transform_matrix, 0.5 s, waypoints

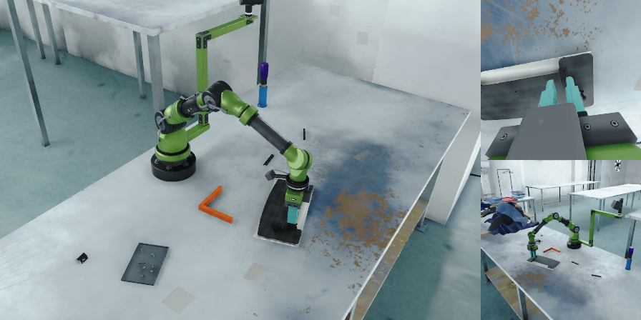R 534 -27 63, 0 1 -100, 32 -95 -1, 20. Camera 996 -1009 1005, -47 68 -56, 81 58 3
matrix: 0.946 0.323 0.002 0.534 0.323 -0.946 0.007 -0.027 0.004 -0.006 -1.000 0.063; gripper: 0.020

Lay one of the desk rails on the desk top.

matrix: 0.947 0.322 0.002 0.531 0.322 -0.947 0.007 -0.022 0.004 -0.005 -1.000 0.078; gripper: 0.060
